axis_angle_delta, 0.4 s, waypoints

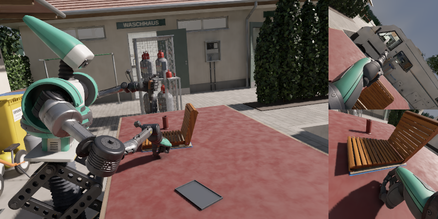R 432 12 6, -21 23 -95, 74 67 0, 0, tips 18 40 106, 19 53 107, 6 44 63, -10 42 56, -22 42 51. L 494 338 329, 54 -84 0, -84 -54 0, 0, tips 66 -95 79, 21 -43 77, 5 -39 75, -11 -36 73, -28 -42 75. Base. Camera 358 -1040 481, 12 97 -22, 99 -14 -9

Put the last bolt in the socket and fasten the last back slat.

right position: 0.0 0.0 0.8; thumb: 0.1 0.5 -0.3; index: 0.1 -0.5 -0.3; middle: 0.0 0.0 0.0; ring: -0.1 0.2 -0.1; little: 0.1 -0.1 0.0
left position: 0.0 0.0 0.0; rotation: 0.84 0.54 -0.03 0.4; thumb: -0.1 -0.1 -0.1; index: 0.0 0.0 -0.4; middle: 0.0 -0.2 -0.5; ring: 0.0 -0.2 -0.4; little: 0.0 0.0 -0.1
base: 0.0 0.0 0.0
